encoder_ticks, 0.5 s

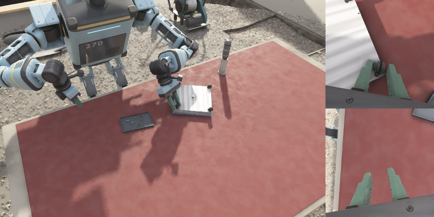R joints 100 59 -62 118 -83 95 -53, 437 -246 121, -8 24 -97, 94 34 1, 30. L joints 88 32 -63 106 31 -98 79, 593 183 46, 51 18 -84, 37 -93 3, 28. Torso joints 342. Base. Camera 1362 -310 909, -63 34 -70, 47 88 1
3185,2723,1343,3385,1104,3123,1441,30,3046,2408,1334,3250,2406,932,2951,28,342,0,0,2048

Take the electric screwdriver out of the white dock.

3201,2660,1333,3359,1081,3136,1451,24,3062,2411,1352,3277,2427,895,2949,66,342,0,0,2048
